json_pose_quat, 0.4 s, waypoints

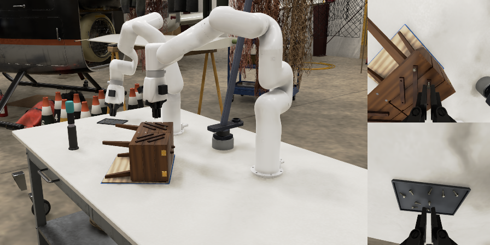R 204 -706 58, 28 18 -94, -64 77 -4, 8. L 311 -67 205, 0 0 -100, -98 -17 0, 6. Camera 1191 1366 635, -56 -78 -27, -81 58 -2
{"right": {"position": [0.204, -0.706, 0.058], "rotation": [0.167, -0.337, 0.926, 0.038], "gripper": 0.008}, "left": {"position": [0.311, -0.067, 0.205], "rotation": [0.000, 0.766, -0.643, 0.002], "gripper": 0.006}}

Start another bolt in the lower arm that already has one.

{"right": {"position": [0.217, -0.695, 0.044], "rotation": [0.206, -0.342, 0.915, 0.052], "gripper": 0.009}, "left": {"position": [0.309, -0.055, 0.195], "rotation": [0.000, 0.766, -0.643, 0.001], "gripper": 0.000}}
